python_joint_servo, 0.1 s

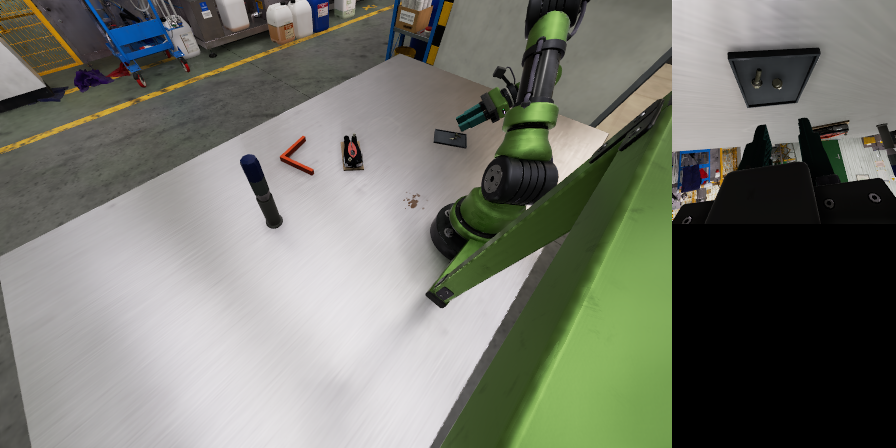R joints 52 50 -36 92 26 110 -8, 227 -351 70, 55 49 -68, -66 75 0, 32. Camera 29 451 532, 38 -38 -84, -70 -71 0
arm.servo_j([0.907, 0.864, -0.625, 1.614, 0.455, 1.925, -0.144])
arm.gripper.move(0.032)

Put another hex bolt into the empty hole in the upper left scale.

arm.servo_j([0.905, 0.868, -0.624, 1.616, 0.460, 1.920, -0.145])
arm.gripper.move(0.015)
